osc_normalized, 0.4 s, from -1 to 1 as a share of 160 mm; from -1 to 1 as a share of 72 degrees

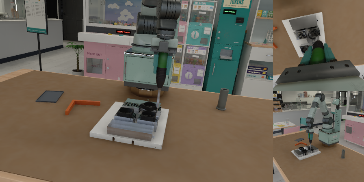R 376 95 228, 0 0 -100, 0 100 0, 37. Camera 1210 152 428, -93 -17 -33, -20 98 7

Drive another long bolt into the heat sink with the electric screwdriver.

[-0.002, -0.006, 0.043, 0.000, 0.000, 0.000, 0.42]
